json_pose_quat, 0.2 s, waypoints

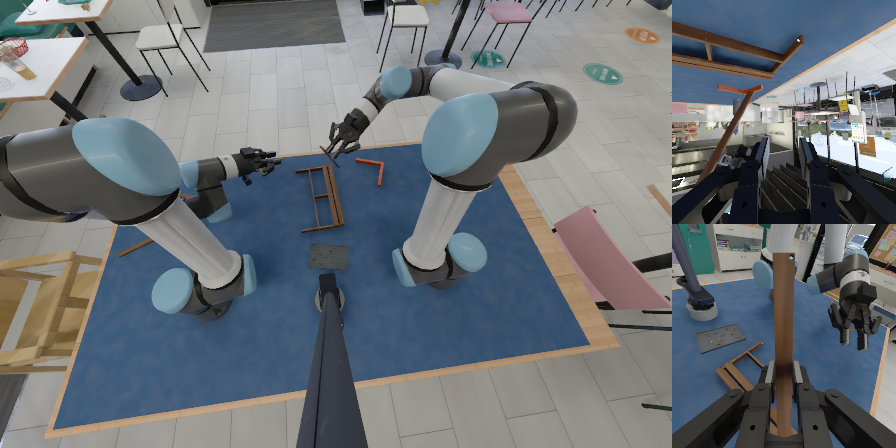R 466 -74 244, -52 72 -46, 73 65 21, 18. L 508 151 193, 48 -78 -39, 85 52 2, 34. Camera -99 -8 843, 43 -6 -90, -13 -99 0
{"right": {"position": [0.466, -0.074, 0.244], "rotation": [0.432, -0.296, -0.800, -0.293], "gripper": 0.018}, "left": {"position": [0.508, 0.151, 0.193], "rotation": [0.484, 0.415, 0.725, -0.262], "gripper": 0.034}}

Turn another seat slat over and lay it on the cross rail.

{"right": {"position": [0.458, -0.068, 0.229], "rotation": [0.369, -0.276, -0.848, -0.262], "gripper": 0.008}, "left": {"position": [0.497, 0.203, 0.186], "rotation": [0.435, 0.431, 0.755, -0.234]}}
